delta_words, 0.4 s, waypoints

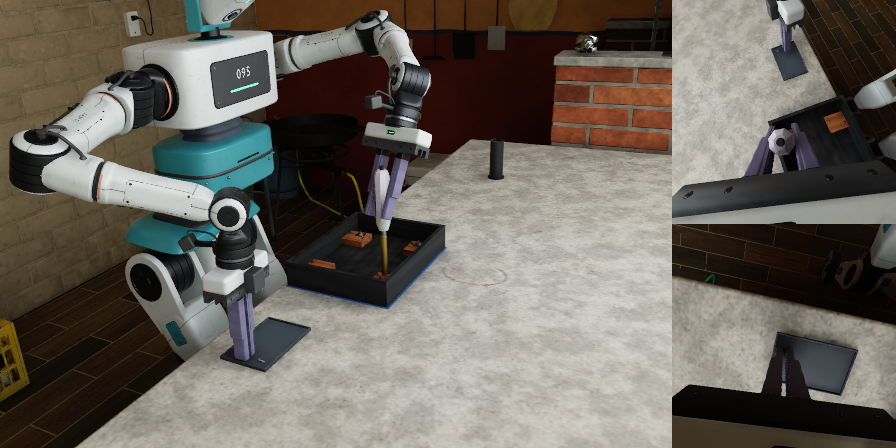R -193 620 971, -2 100 -3, 43 3 90, 6. L 58 460 1188, -29 90 -32, -75 0 67, 29. Base. Camera 637, -2 38 93, 100 5 0

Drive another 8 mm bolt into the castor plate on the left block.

R down 1 away 1 tipaway 2 tipright 1 open 3 L up 1 close 29 B500500500
